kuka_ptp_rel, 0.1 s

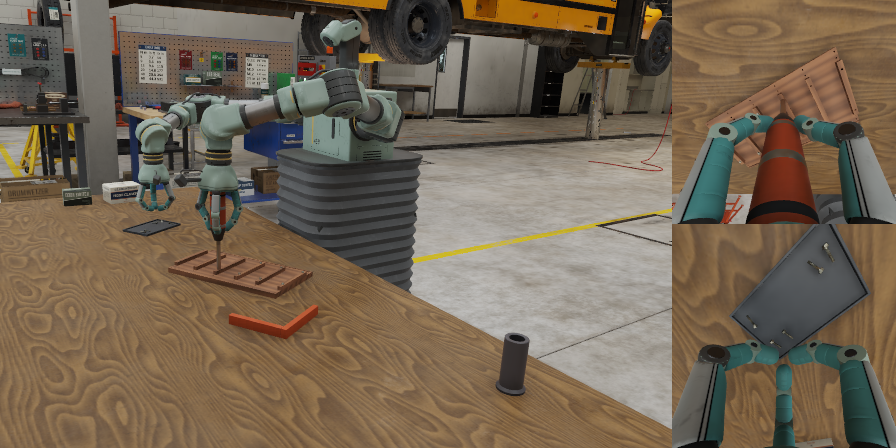R joints 89 38 -102 82 -116 92 -122, 567 -248 44, 0 0 -100, 75 -66 0, 13, tips 0 -15 133, 13 7 132, -13 7 132. L joints 110 37 -125 82 -95 83 -47, 575 281 127, 2 0 -100, 50 -87 1, 25, tips 0 21 145, 17 -11 145, -18 -10 145. Torso joints 291. Base. Camera 1074 1505 502, -54 -80 -27, -83 55 4

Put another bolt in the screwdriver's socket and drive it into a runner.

R: GRIP(13.1)
L: PTP_REL {A1 0.07, A2 0.03, A3 -0.01, A4 0.02, A5 0.01, A6 0.06, A7 -0.05}
L: GRIP(10.5)
